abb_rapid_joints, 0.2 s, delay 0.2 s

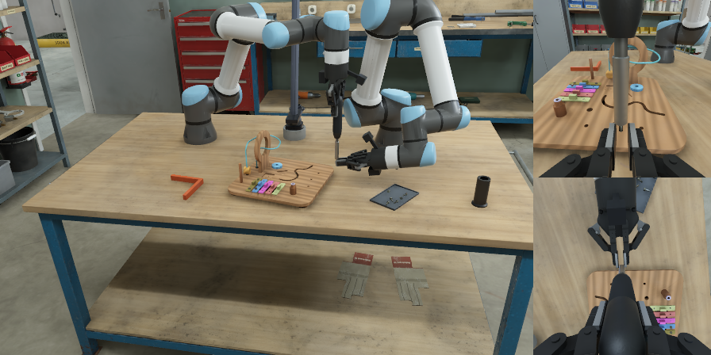R joints 48 33 56 89 89 152, 440 212 290, 0 1 -100, 97 -24 0, 30. L joints -26 20 125 76 37 17, 444 241 99, -17 -96 -22, -98 17 1, 12. Camera 1915 318 796, -87 -21 -46, -21 98 -5
T_ROB_R: MoveAbsJ [48.3,33.0,55.6,89.0,89.4,152.0], vmax, fine, tool0;
T_ROB_R: g_MoveTo 30.2;
T_ROB_L: MoveAbsJ [-25.6,19.9,125.0,76.2,37.4,17.4], vmax, fine, tool0;
T_ROB_L: g_MoveTo 12.0;

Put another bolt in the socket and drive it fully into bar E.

T_ROB_R: MoveAbsJ [48.3,33.0,54.8,88.2,89.4,152.0], vmax, fine, tool0;
T_ROB_R: g_MoveTo 20.6;
T_ROB_L: MoveAbsJ [-26.2,20.0,124.7,75.8,38.0,17.0], vmax, fine, tool0;
